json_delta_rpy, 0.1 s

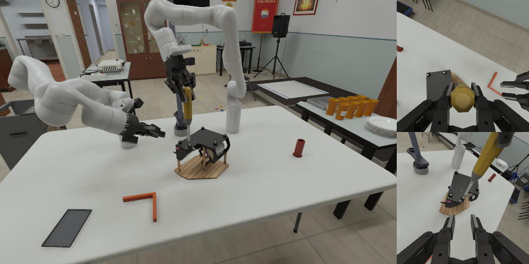R 497 -171 1054, -39 71 -59, 70 64 32, 30. L 428 -39 1162, 43 25 -87, 50 -87 0, 32. Camera 1146 -181 1410, -85 22 -49, 25 97 -1

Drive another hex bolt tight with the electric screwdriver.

{"left": {"position": {"x": 0.1, "y": 0.5, "z": -1.8}, "grip": 0.26}}
